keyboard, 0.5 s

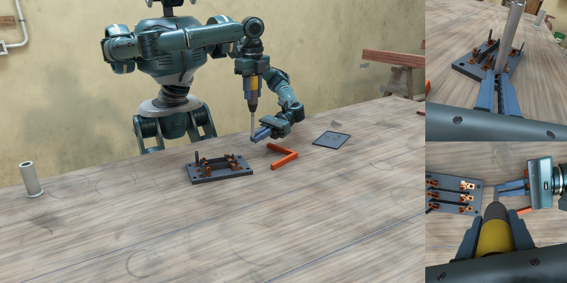R 113 298 1058, 0 100 1, 82 0 58, 35. L 120 458 1066, -80 22 -56, -57 0 82, 7. Base. Camera 529, -2 40 92, 100 6 0

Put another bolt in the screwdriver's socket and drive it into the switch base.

R> r5 x14 L> z6
